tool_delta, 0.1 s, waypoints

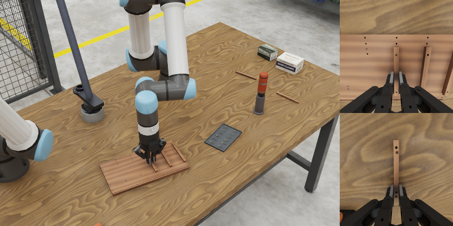R -669 1113 516, 0 100 0, 94 0 34, 9. L -100 1101 1090, 0 100 0, 91 0 42, 8. Camera 1140, -2 63 78, 100 2 0

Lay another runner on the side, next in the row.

R499500499500499499491 L500500501501500500514
